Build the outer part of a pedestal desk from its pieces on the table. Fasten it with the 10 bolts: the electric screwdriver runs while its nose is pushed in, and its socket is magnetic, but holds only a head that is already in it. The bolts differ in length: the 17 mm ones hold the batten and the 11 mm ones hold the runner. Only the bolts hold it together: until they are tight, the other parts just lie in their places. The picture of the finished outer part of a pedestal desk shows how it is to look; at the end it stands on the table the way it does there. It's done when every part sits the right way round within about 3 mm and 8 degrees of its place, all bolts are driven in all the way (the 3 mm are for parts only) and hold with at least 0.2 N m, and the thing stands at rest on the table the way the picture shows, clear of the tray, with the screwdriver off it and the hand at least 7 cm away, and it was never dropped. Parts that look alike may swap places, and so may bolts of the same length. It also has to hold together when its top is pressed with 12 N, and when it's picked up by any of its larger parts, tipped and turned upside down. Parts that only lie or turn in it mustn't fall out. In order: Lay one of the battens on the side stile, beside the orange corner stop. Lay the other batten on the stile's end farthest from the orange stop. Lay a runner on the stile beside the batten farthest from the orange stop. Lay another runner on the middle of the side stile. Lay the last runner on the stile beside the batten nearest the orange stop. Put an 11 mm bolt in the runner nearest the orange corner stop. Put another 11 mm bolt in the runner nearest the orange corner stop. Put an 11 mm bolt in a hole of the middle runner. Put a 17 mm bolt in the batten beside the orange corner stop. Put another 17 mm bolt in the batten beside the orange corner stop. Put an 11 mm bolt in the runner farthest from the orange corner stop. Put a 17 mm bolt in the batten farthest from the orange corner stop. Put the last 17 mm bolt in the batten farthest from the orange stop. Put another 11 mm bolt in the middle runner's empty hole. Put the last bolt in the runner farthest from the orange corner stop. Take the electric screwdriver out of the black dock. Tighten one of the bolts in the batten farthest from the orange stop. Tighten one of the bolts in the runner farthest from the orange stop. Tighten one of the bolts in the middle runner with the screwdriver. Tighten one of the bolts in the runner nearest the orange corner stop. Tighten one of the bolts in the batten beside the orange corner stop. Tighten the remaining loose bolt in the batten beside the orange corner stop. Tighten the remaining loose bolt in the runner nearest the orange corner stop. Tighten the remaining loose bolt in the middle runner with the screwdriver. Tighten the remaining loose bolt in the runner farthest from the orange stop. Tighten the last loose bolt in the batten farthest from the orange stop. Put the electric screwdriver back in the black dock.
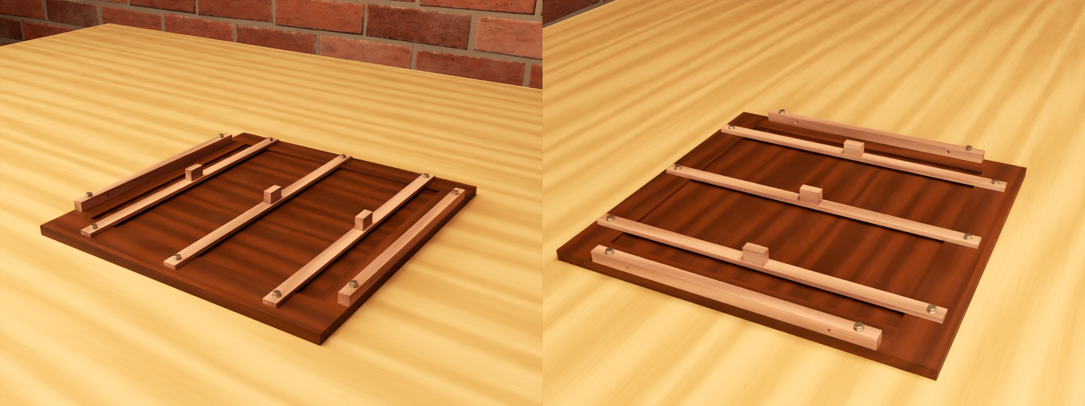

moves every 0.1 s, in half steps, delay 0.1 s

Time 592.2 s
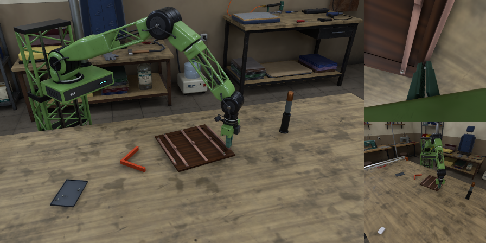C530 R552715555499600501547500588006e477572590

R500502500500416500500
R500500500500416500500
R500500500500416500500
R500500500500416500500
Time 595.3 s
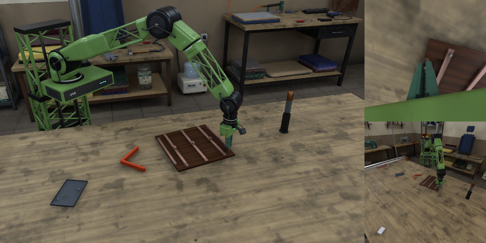C530 R552716555501600499439500421006e477571591

hold
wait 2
R500502500
hold
hold
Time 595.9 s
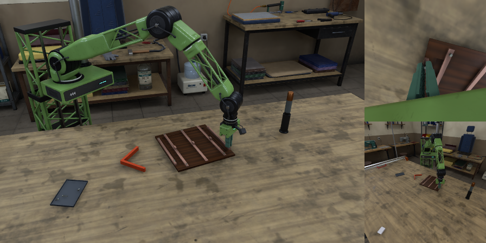C530 R552716555501600499439500421006e477571591

R501502502
hold
hold
hold
R500504500
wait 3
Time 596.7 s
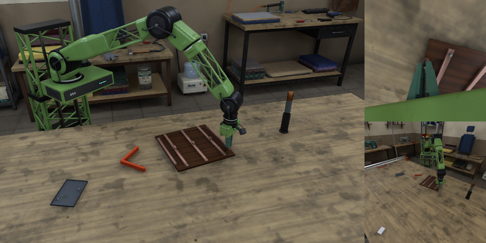C530 R552716555501600499439500421006e477571591

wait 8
R500504500500502500500
R500504500500510500500
R500504500500520500500
R500504500500538500500
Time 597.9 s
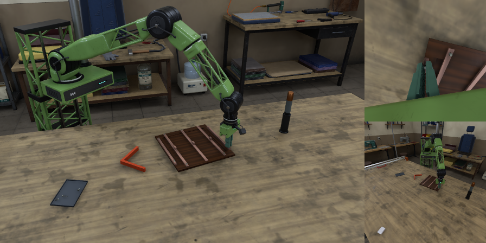C530 R552716555501600499436500423006e477571591

R500504500500554500500
R499504498500566500500
R499504498500572500500
R499504498500574500500
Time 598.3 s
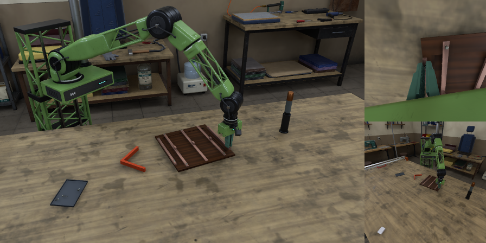C530 R552716555501600498413500451006e477571591

R498504501500576500500
R498506501500576500500
R500506500501576502500
R499506498503576500500
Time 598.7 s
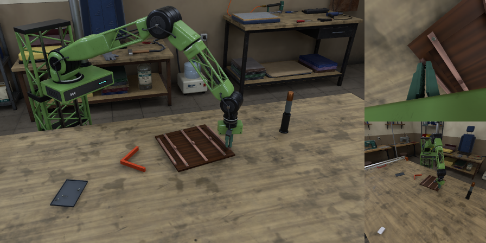C530 R552716555500600498400500503006e477571591

R499506498500576500500
R499506498500576500500
R498506501500576500500
R498506501500576500500
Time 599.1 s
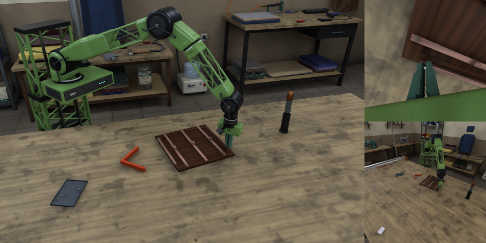C530 R552716555499600499417500556006e477572591

R498506501501576502500
R500506500501576502500
R500506500500576500500
R500506500500576500500
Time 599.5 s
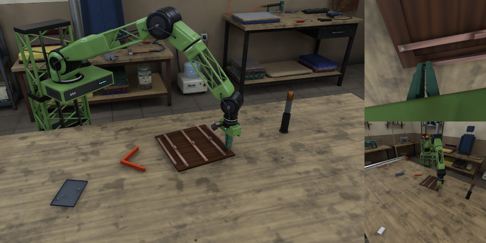C530 R552716555499600500459499591006e477572590

R500506500500576500500
R500506500500576500500
R500506500500576500500
R500506500500576500500
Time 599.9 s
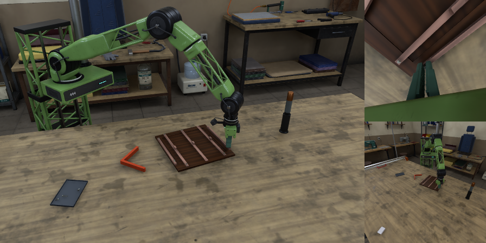C530 R552716555499600500513500599006e477572591

R500506500500576500500
R499506498500576500500
R499506498502576499500
R500506500501576502500
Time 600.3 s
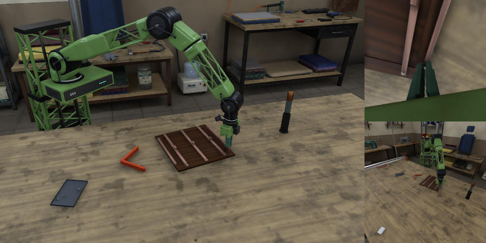C530 R552716555499600501564500577006e477572590

R500506500501576502500
R500506500500576500500
R500506500500576500500
R500506500500576500500
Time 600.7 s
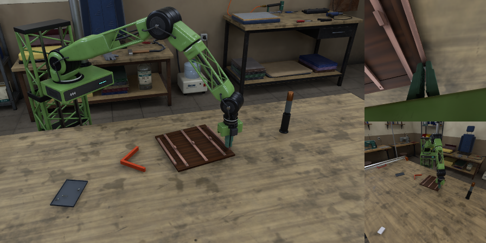C530 R552716555500600502595500532006e477572590

R499506498500576500500
R499506498500576500500
R500506500500576500500
R500504500500576500500
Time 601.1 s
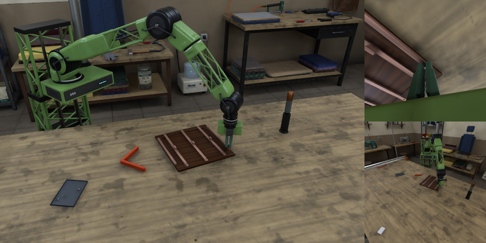C530 R552716555501600502597500477006e477572590

R500504500501576502500
R499504498501576502500
R499502498500576500500
R499500498500576500500
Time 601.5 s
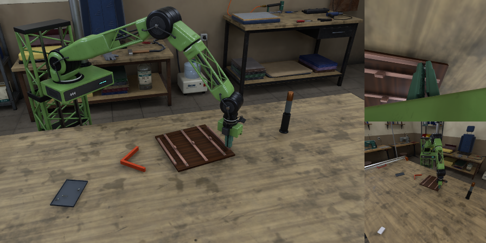C530 R552716555501600502570500429006e477572590

R499498498500576500500
R499498498498576501500
R500496500500574500500
R500498500500568500500
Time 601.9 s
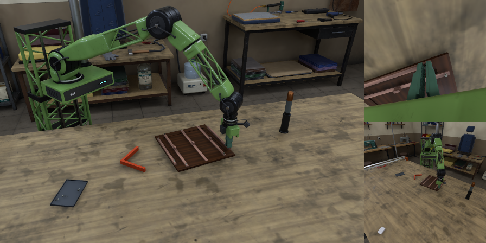C530 R551716555502600500522500402006e476571590

R500498500500562500500
R500498500500546500500
R500498500500528500500
R500498500500514500500
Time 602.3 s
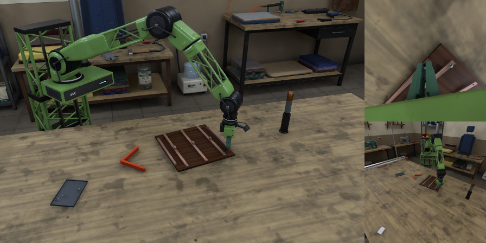C530 R552716555502600499478500403006e476571590

hold
hold
hold
hold
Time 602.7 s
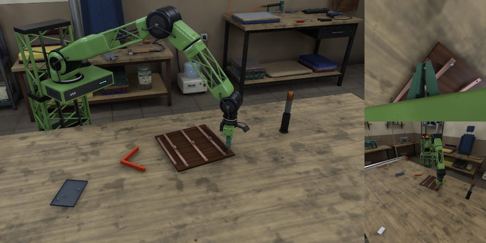C530 R552716555501600499472500404006e476571591

hold
hold
hold
hold
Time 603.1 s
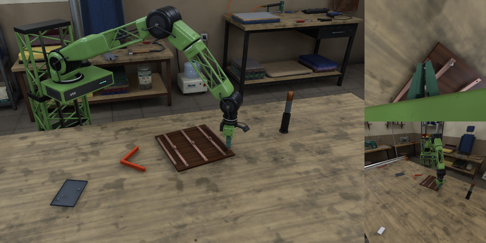C530 R552716555501600499472500404006e476571591

hold
hold
R500500500
R500502500
R500504500
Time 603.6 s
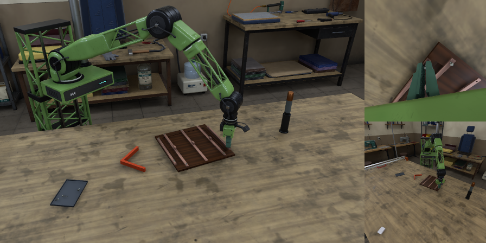C530 R552716555501600499472500404006e477571590

hold
hold
hold
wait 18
R500500500
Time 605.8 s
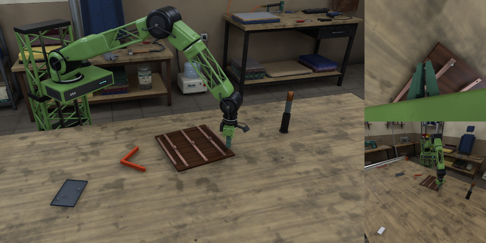C530 R552716555502600499472500404006e477571590

R500500500500500500514
R500498500500500500505
hold
R500500500
R500498500
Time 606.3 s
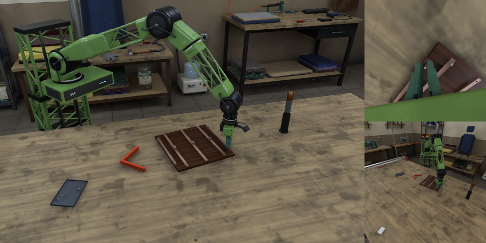C530 R552716555502600499472500404011e477571591

R500494500
R497486500500500500509
R496480501
R496478501500500500511
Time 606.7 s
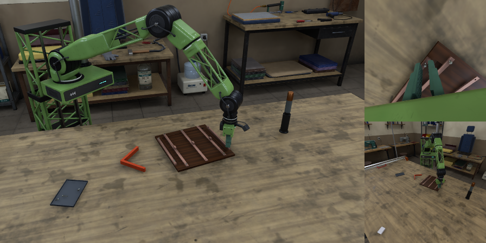C530 R551714555501600499472500404021e476570591

R496480501
R496488501
R498494501
hold
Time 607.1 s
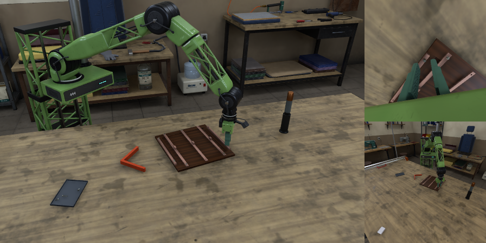C530 R550710555502600499472500404027e475567591

hold
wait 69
R500496500
R500484500
R500472500
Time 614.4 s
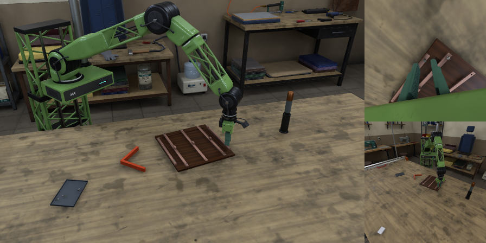C530 R551710555501600499472500404027e475566591

R500466500
R500468500
R500480500
hold
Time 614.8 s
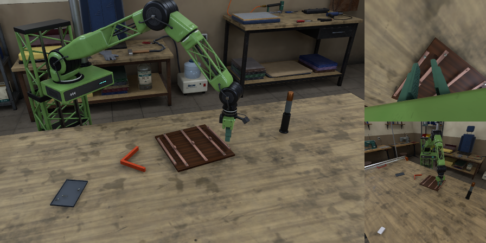C530 R551704555502600499472500404027e473562592

hold
hold
hold
B500500493
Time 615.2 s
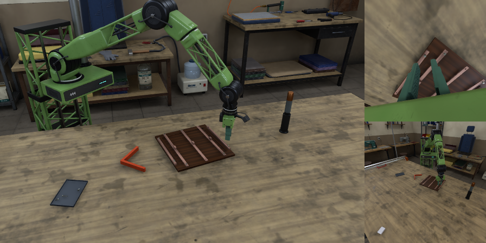C530 R551703555502600499472500404027e473562592

B500500479
B500500463
B500500448
B500500438
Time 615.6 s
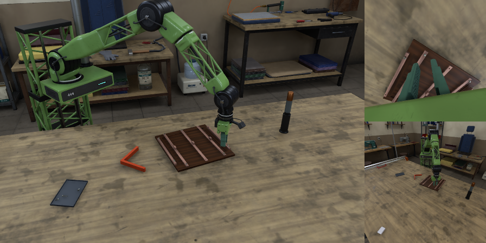C530 R541703538501600499465500406027e468562584

B500500432
B500500431
B500500435
B500500444
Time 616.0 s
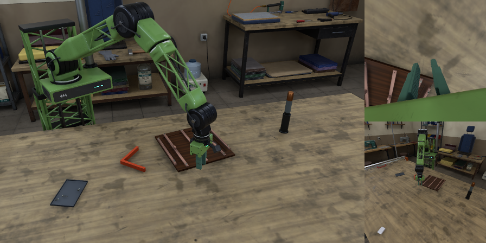C530 R511703497501600499447500415027e449562557

B500500457
B500500473
B500500489
hold
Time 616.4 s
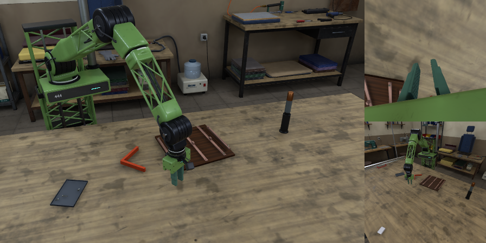C530 R490703476501600499437500422027e433562540

hold
R499500498
hold
hold
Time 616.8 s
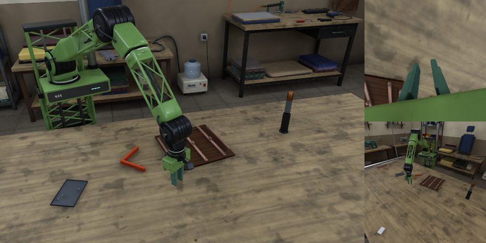C530 R491703477501600499438500422027e432562540

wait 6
R496498498500498500505
R486494499502490499500
R470488499503480495506
R452482497506468489500
